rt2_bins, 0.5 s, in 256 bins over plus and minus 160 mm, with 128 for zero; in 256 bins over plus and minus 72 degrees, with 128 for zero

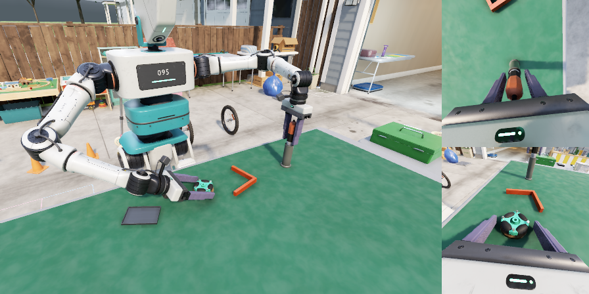R 443 -10 23, -1 88 -47, 100 0 -2, 104. L 502 409 136, -1 0 -100, -99 17 1, 52. Base. Camera 1038 -371 583, -70 53 -48, 59 81 2

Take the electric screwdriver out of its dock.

0 127 131 124 128 128 128 47 128 128 128 128 128 128 151 128 128 128
